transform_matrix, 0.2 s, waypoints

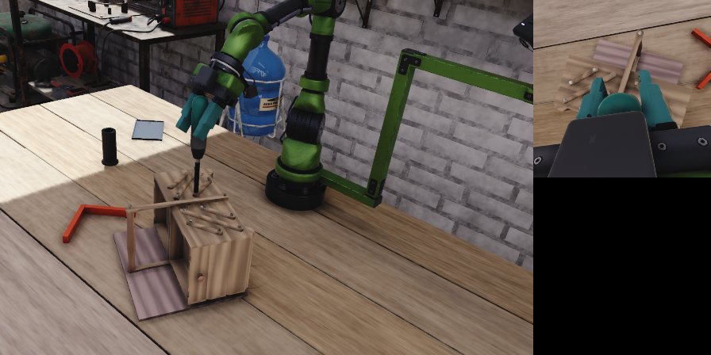R 410 -1 314, 62 1 -79, 1 -100 0, 37. Camera 1016 626 708, -71 -51 -49, -63 77 12
matrix: 0.788 0.014 0.616 0.410 0.010 -1.000 0.010 -0.001 0.616 -0.002 -0.788 0.314; gripper: 0.037

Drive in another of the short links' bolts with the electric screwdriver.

matrix: 0.789 0.012 0.615 0.409 0.007 -1.000 0.011 -0.001 0.615 -0.004 -0.789 0.309; gripper: 0.027
